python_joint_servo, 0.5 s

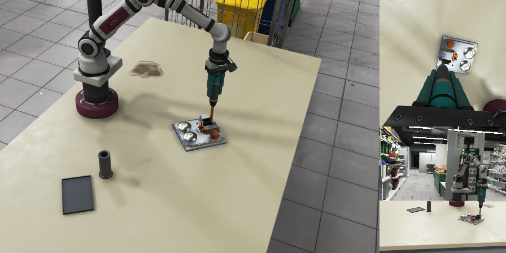R joints -10 37 80 -21 74 -149, 464 82 929, 1 0 -100, -66 -75 -1, 33. Camera 786 -1160 1820, -24 73 -64, 93 36 7
arm.servo_j([-0.179, 0.647, 1.391, -0.366, 1.284, -2.598])
arm.gripper.move(0.033)

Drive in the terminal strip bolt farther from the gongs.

arm.gripper.move(0.053)
